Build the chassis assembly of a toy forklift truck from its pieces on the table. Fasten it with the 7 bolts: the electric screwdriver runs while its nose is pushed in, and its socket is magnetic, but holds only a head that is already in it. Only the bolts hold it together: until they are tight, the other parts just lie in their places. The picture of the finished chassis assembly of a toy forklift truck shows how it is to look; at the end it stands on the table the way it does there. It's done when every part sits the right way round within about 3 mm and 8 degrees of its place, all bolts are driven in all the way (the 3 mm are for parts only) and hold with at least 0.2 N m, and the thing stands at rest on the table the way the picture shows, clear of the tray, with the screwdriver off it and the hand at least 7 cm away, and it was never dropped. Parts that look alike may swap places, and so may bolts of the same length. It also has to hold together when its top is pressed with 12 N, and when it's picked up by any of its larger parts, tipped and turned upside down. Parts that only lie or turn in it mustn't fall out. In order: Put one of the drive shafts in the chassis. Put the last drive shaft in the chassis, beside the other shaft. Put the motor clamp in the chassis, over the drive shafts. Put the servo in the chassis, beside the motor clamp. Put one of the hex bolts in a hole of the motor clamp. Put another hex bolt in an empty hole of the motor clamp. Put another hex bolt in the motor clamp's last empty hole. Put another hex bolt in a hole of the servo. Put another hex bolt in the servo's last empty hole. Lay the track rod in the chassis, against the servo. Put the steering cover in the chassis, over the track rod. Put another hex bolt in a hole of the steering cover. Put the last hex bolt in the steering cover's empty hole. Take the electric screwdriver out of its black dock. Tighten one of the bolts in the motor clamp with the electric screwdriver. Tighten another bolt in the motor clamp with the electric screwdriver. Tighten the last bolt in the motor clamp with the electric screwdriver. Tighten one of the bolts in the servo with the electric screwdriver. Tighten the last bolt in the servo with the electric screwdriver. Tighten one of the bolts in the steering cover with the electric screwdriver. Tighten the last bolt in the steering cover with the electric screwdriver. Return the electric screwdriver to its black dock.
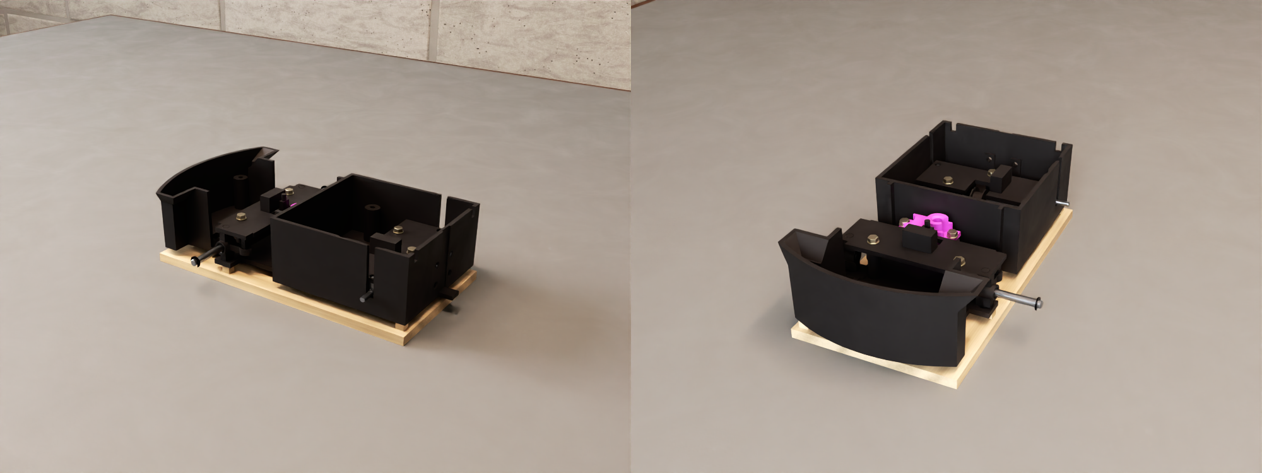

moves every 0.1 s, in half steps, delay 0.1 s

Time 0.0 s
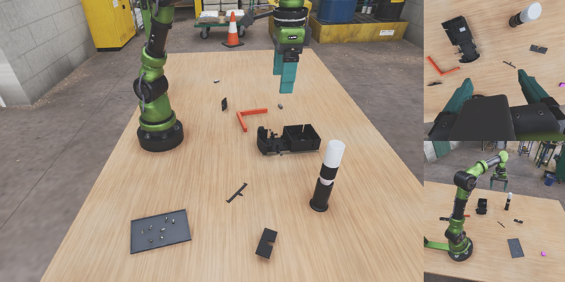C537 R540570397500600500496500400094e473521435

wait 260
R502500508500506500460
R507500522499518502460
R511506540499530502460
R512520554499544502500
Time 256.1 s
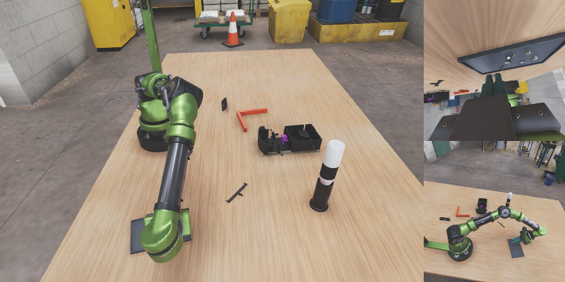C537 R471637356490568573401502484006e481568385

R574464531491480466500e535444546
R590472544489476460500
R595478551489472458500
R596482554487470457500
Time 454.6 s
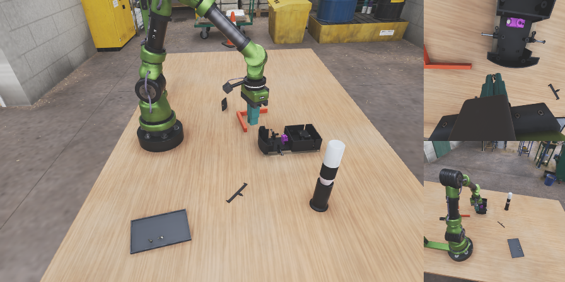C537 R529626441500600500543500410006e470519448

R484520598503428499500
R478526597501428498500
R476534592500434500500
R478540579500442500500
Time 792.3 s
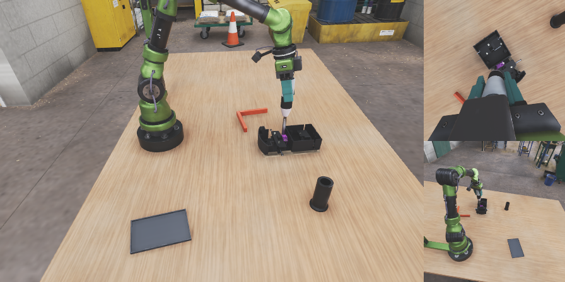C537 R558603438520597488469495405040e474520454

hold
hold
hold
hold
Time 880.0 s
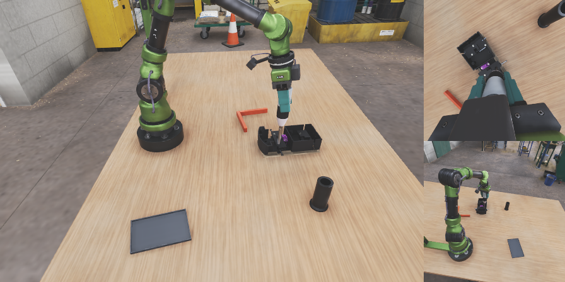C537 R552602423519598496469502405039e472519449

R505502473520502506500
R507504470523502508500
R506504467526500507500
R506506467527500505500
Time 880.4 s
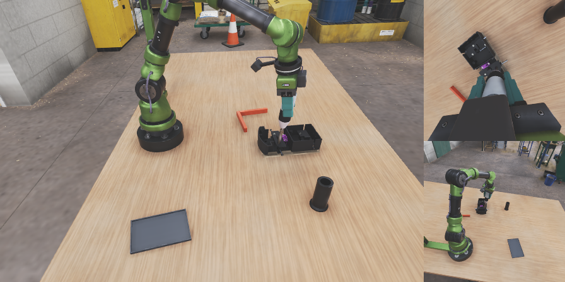C537 R553603417516598511468516407039e479522445

R508506468525500504500
R509508471522500505500
R508510472520500504500
R507510479519502503500
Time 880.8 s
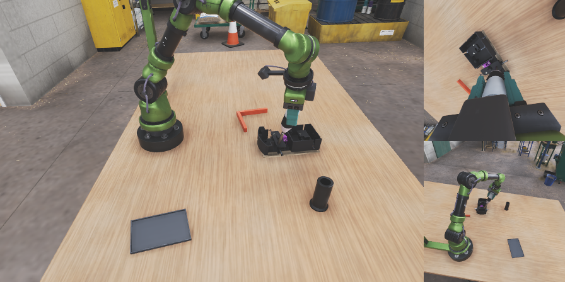C537 R555605410510594533467534412039e489530434

R503508486513502500500
R501502494507500499500
R501496498
R500490500
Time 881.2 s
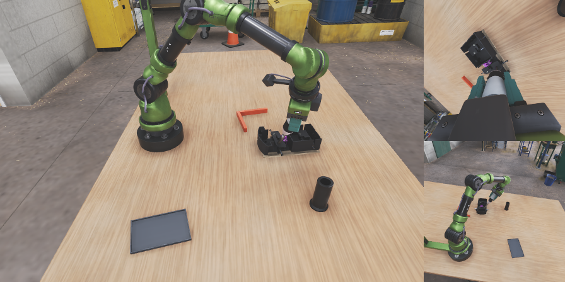C537 R555606407509591541466541415039e491533430

R500488500
R500490500
hold
hold
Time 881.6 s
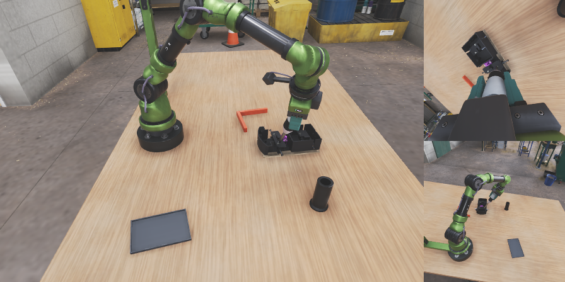C537 R556605407509591541467541415039e491533430

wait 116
R501496498
R501482494498500499500
R504464484496500500500
R512452461488500498500
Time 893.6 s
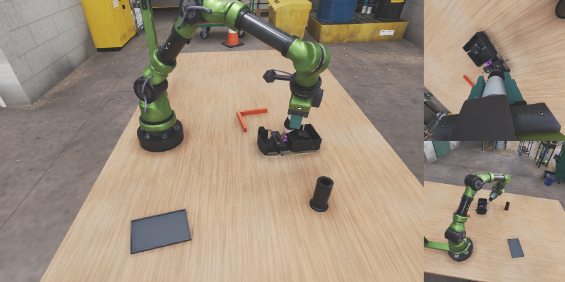C537 R556601406509592539467540415039e491532430

R519452435480500496500
R524456417474500493500
R529460411472502492500
R531462408470502493500
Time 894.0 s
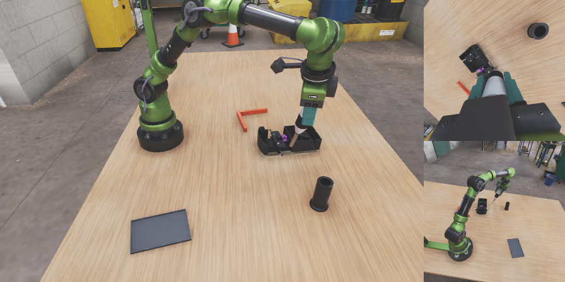C537 R560593392513596525468528409039e492535427

R530464410470500493500
R529470411470498493500
R526480417473500495500
R519494435480500496500
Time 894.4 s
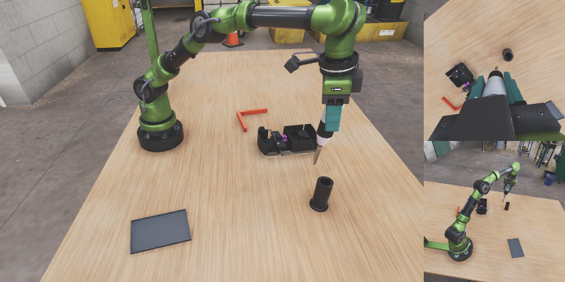C537 R566586373517598504469509405039e497542421

R514504457487500495500
R508504477493500496500
hold
hold
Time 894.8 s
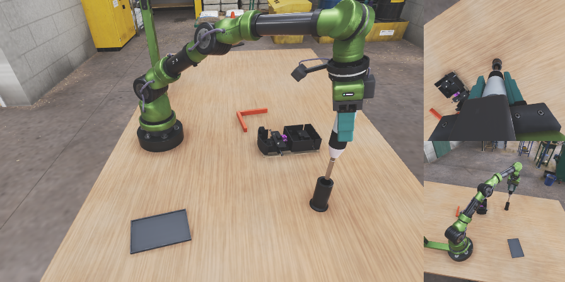C537 R569587365519598495469502405039e500548416

hold
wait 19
R500504500
R497512501
R497528501
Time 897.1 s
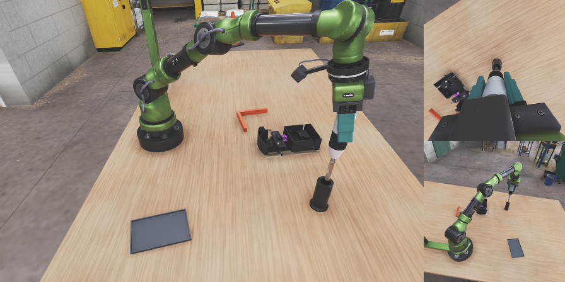C537 R569588365519598495469502405039e500548416

R498542499
R500552500499500502500
R500554500e506496514
R500554500
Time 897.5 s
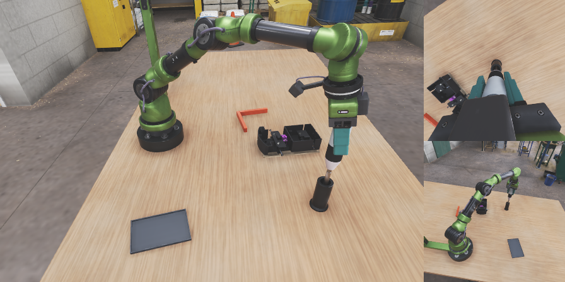C537 R569597365519598495469501405039e499546418

R498550499
R498538499
R500526500
R500516500
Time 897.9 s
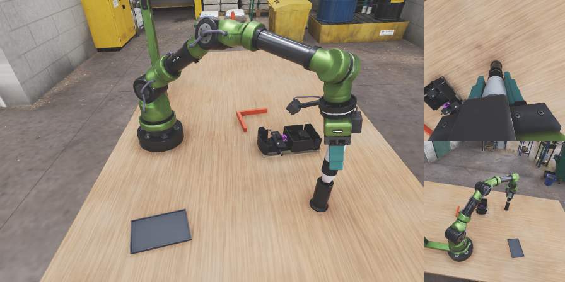C537 R569608365519598495469501405039e500546420

R499512502
R499508502
R499504502
R500502500
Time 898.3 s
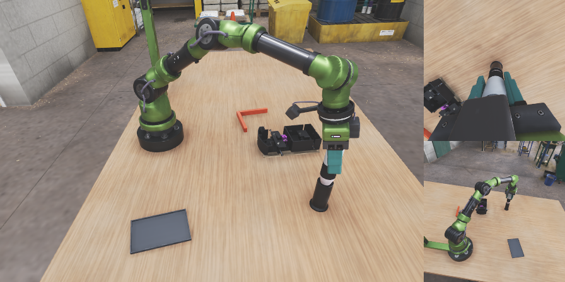C537 R569610365519598495469501405039e501546420

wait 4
R500502500500500500515
hold
hold
hold
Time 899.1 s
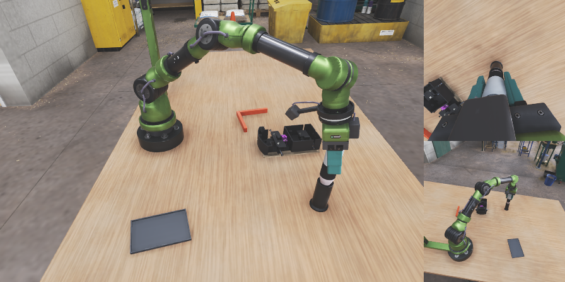C537 R569610365519598495469501405039e501547420

hold
hold
R500498500
R500488500
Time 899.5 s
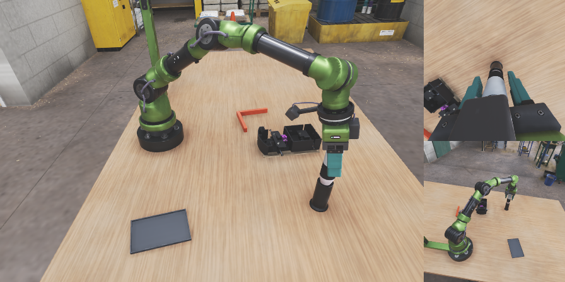C537 R569611365519598495469501405054e501547420

R501476498
R501460498
R498446499
R496436498
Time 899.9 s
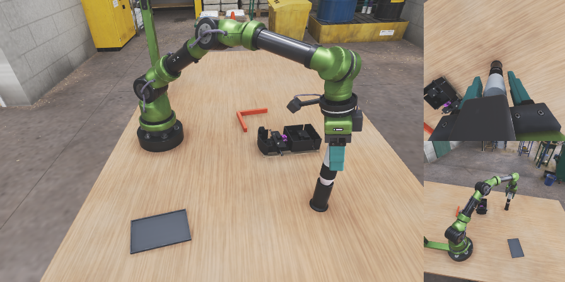C537 R569603365519598495469501405054e500546420

R495436497
R498444499
R502456501
R504474502
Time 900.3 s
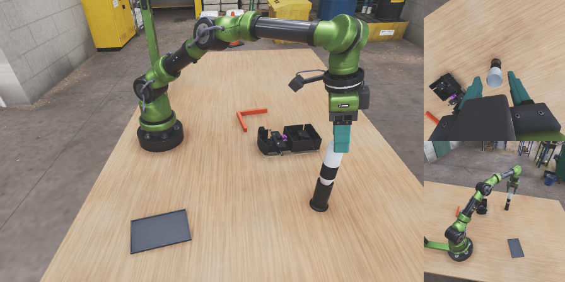C537 R568591365519598495469501405054e499546418

R503486499
hold
hold
hold
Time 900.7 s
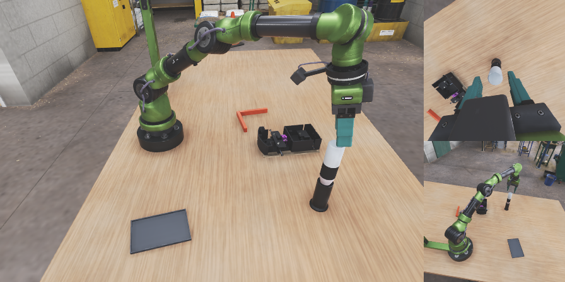C537 R568589365518598495469501405054e500548417

hold
hold
hold
hold
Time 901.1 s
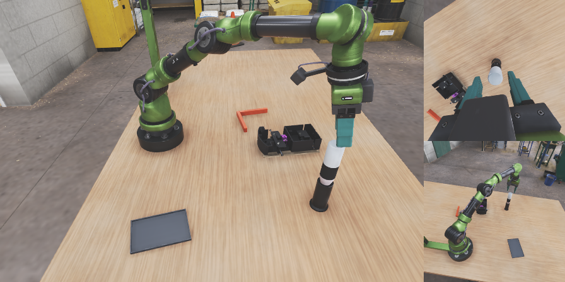C537 R568589365519598495469501405054e500548417

hold
hold
hold
hold
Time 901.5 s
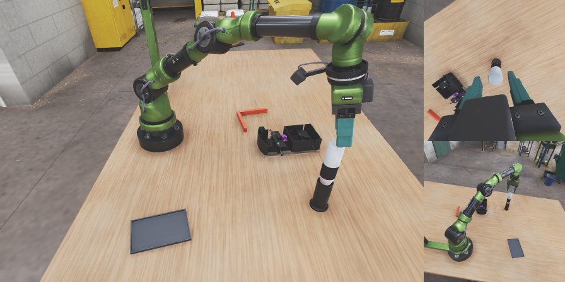C537 R568589365519598495469501405054e500548417

done
